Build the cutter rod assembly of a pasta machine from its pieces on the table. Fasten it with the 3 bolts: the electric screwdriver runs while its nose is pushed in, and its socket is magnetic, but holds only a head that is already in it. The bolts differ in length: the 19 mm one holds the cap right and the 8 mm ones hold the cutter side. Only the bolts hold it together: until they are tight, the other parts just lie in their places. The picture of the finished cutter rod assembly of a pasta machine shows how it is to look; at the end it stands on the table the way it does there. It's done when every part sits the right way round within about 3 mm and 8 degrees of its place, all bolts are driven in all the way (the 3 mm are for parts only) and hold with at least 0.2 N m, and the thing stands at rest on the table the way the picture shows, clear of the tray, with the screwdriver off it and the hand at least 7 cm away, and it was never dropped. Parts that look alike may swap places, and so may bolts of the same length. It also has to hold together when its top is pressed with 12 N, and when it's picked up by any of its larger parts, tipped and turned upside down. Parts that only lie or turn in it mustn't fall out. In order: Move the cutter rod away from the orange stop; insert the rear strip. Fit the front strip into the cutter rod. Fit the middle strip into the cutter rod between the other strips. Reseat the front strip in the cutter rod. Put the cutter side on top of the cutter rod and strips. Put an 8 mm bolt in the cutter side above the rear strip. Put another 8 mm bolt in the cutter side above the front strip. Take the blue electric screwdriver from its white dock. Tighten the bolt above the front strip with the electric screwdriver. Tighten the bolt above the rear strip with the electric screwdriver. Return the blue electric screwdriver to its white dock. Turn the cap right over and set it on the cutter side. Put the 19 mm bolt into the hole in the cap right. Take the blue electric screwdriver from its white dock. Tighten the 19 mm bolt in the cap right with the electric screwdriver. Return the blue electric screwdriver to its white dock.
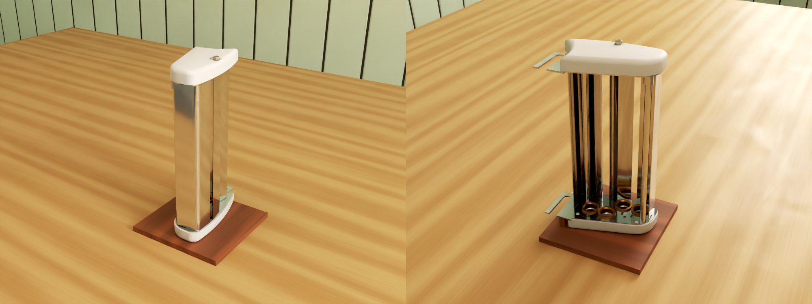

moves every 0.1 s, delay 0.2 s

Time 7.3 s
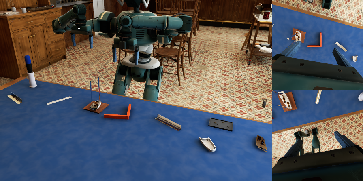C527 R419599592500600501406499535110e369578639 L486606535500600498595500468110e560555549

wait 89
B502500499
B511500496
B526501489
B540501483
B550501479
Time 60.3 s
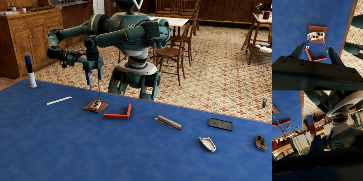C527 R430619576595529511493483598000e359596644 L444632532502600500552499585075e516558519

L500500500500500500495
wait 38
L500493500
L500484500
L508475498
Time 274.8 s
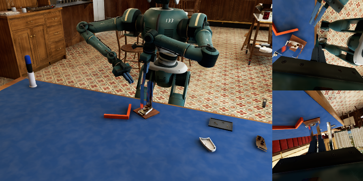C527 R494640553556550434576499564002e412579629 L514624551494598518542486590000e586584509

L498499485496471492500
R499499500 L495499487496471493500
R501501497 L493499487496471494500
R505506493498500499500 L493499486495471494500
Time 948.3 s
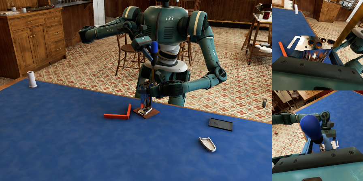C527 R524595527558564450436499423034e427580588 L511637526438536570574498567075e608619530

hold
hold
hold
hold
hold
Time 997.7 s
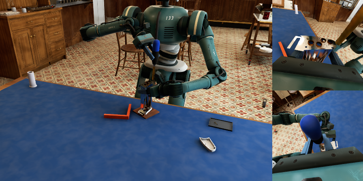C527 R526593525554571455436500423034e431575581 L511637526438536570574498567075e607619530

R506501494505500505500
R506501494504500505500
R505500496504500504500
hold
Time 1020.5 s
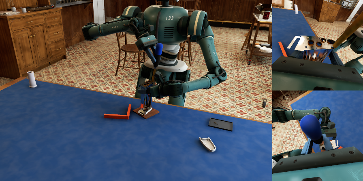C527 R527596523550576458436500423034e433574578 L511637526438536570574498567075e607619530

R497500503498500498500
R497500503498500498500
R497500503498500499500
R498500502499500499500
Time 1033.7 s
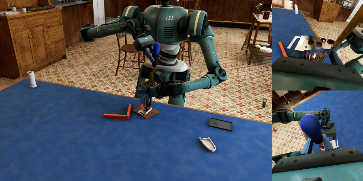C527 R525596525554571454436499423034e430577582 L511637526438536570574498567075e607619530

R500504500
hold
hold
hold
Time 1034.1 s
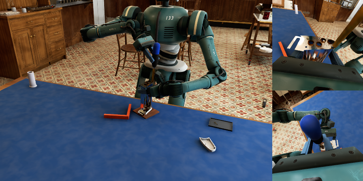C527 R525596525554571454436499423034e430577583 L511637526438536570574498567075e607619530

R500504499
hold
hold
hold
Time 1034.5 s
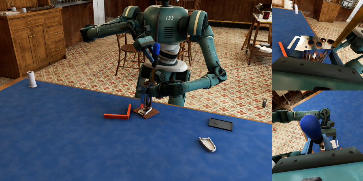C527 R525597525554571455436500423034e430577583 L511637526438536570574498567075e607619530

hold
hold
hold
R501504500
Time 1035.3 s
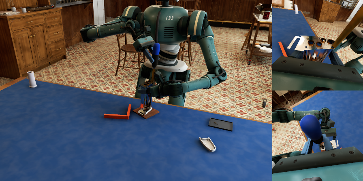C527 R525597525553571454436499423034e430578583 L511637526438536570574498567075e607619530

hold
hold
hold
hold
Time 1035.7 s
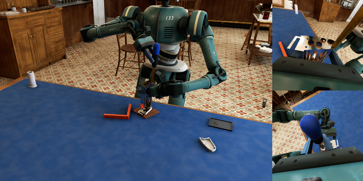C527 R525597525553571454436499423034e430578583 L511637526438536570574498567075e607619530

hold
R500503499
hold
R500504499
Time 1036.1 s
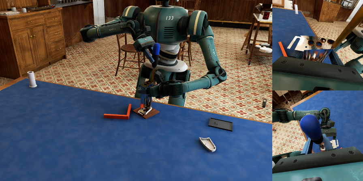C527 R525597525553571454436499423034e430578583 L511637526438536570574498567075e607619530

L500500500
hold
hold
hold
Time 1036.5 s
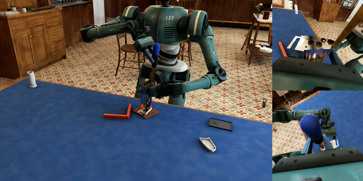C527 R525597525554571455436500423034e430578583 L511637526438536570575498567075e607619530

hold
hold
hold
hold
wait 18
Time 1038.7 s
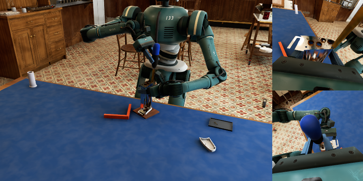C527 R525597525554571455436500423034e430578583 L511637526438536570574498567075e607619530

hold
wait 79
R500502500
R500500500
R500498500
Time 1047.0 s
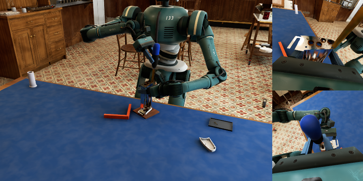C527 R525597525554571455436500423034e430578583 L511637526438536570574498567075e608619530

R500498500
R500498500
R500497500
R500496500
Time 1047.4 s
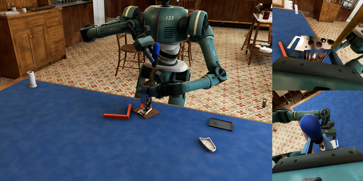C527 R525596525554571455436500423034e430577583 L511637526438536570574498567075e608619530

R500495501
R500493501
R500492500
R496493499499500499500
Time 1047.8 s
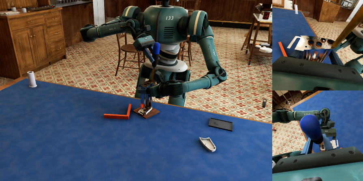C527 R525595525553571455436499423034e430576582 L511637526438536570574498567075e608619530

R491492497e494495505
R485495493498500498500 Le500502499
R481498490498500498500
R478500489497500497500
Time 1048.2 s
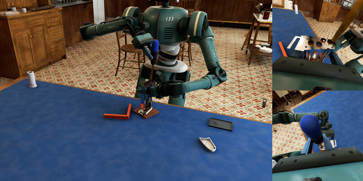C527 R522593524554570454436499423034e428575584 L511637526438536570574498567075e608620530

R478501490497500497500
R480500491498501498500
R483500492498501499500
R490500495
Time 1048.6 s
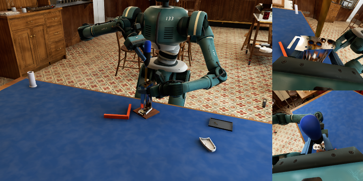C527 R513593519557566451435499424034e424577590 L511637526438536570574498567075e608619530

R496499498
hold
hold
hold
hold
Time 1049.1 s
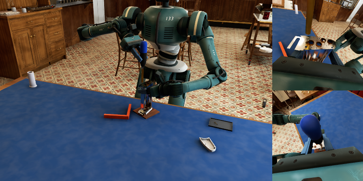C527 R510593518557566450435498424034e423578592 L511637526438536570574498567075e608619530

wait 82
R500500500
R501501500
R502503500
R501503501
R500503501
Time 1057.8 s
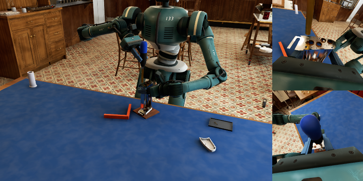C527 R510594518557566450435498424034e424578591 L511637526438536570574498567075e608619530

R500502501
R500502500
R500502500
hold
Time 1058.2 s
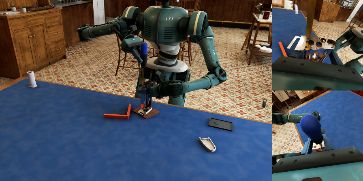C527 R511595518557566450435498424034e424579592 L511637526438536570574498567075e608619530

R500501501
hold
R499501500
R499501500
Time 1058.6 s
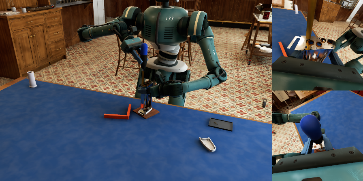C527 R511596518557565450435498424034e424579592 L511637526438536570574498567075e608619530

hold
R499502500
hold
R499503500
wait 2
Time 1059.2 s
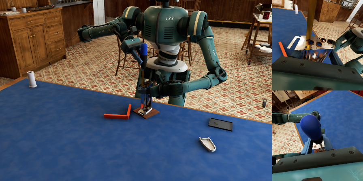C527 R510596518557565450435498424034e423580592 L511637526438536570574498567075e608619530

hold
R500502499
hold
hold
R500502500
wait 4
R499502500
hold
hold
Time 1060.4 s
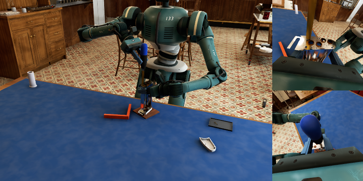C527 R510596518557565450435498424034e423580592 L511637526438536570574498567075e608619530

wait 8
R500503500
R500504500
R500505500
R500506500
R500506500
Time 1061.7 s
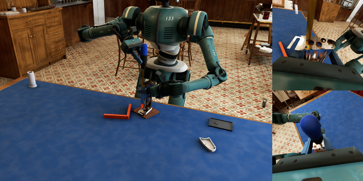C527 R510596518557565450435498424034e423580592 L511637526438536570574498567075e608619530

R500505500
R500506500
hold
R501505500501500500500
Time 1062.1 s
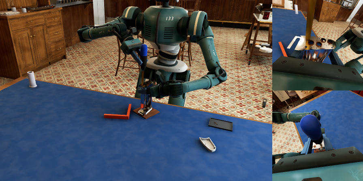C527 R510597518557565450435498424034e423581592 L511637526438536570574498567075e608619530

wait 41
R500503500
R500501500
R500500500
R501499500
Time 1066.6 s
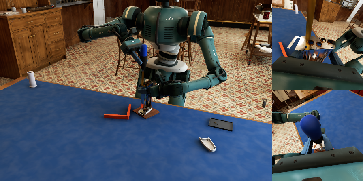C527 R510597518557565450435498424034e423580592 L511637526438536570574498567075e608619530

R501498500
hold
R500497501
R500496501
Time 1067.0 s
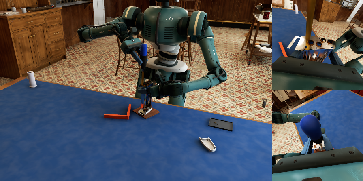C527 R510596518557566450435498424034e424580592 L511637526438536570574498567075e608619530

R500495501
R500493500
R500493500
R500492500
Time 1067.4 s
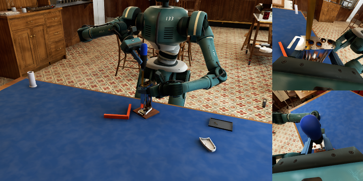C527 R510595518557566450435498424034e424579592 L511637526438536570574498567075e608619530

R500493500
hold
hold
R500499501
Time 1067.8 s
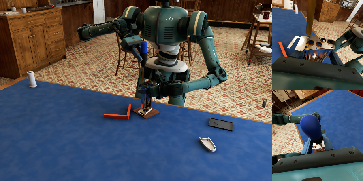C527 R510593518557566450435499424034e424578591 L511637526438536570574498567075e608619530

hold
hold
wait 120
L500500500500500500525
hold
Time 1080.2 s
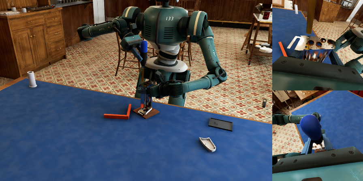C527 R510592518557566450435499424034e424578591 L511637526438536570574498567075e608619530

hold
hold
hold
hold
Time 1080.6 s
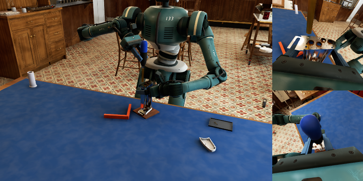C527 R510592518557566450435499424034e424578591 L511637526438536570574498567100e608619530

R499497500 L501499500
R496485501500502500500 L505497494
R489473504500504500500 L511494488
R474476510499508500500 L515492483
R459487515499512500500 L517490480
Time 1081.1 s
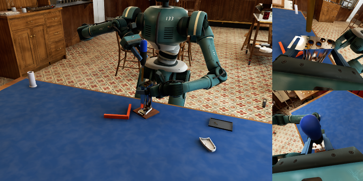C527 R509588518556566449434499425034e423575592 L512636524438536570574498567100e609618529

R452495519500515499500e479494545 L518489479
R451500519500517499500 L520489478e505490494
R450501519500518500500 L524491473497500499500
R450501520500519500500 L527493469493500498497
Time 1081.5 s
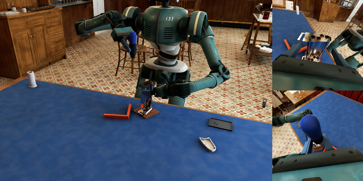C527 R492584525546565439421499439034e414572610 L520632516438536570574498567100e611615527

R449504520501521500500 L531500465488500497500
R449502519500522500500 L533503463484501496497
R449502519500522500500 L534506462480501495500
R449502519500523500500 L533509461478502494497
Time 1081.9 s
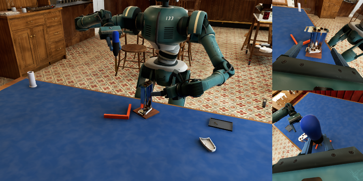C527 R470585533526565429406499465034e411570631 L532630502439547564574505567095e615607523

R448502520500525500500 L534510461477503492500
R448503521500525500500 L534509461477504491497
R447502522500526500500 L535509460477505490500
R446502522500526500500 L536508460477506488497
